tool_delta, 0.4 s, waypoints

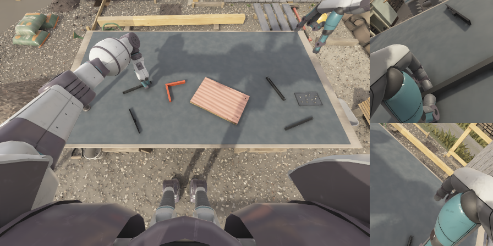R 517 381 546, 0 100 0, -26 0 97, 81, tips 22 -12 152, 21 123 154, 8 54 93. L -262 726 569, 1 100 -2, -50 3 87, 0, tips 24 -45 133, 27 -71 135, 9 -56 79. Base. Head 0 68. Camera 725, 0 93 38, 100 0 0

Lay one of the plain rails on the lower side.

R511503499500503503476t500517501i500481499m500500500 L499500479t500496498i501503499m500500500 B500500500
